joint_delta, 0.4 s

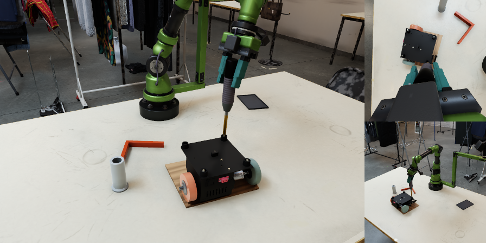R joints -57 20 -56 86 -156 -91 -76, 421 27 282, 11 -33 -94, -96 -29 -1, 38. Camera 999 -427 557, -77 42 -49, 47 88 2

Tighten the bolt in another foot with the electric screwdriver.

R499501501505498506501490
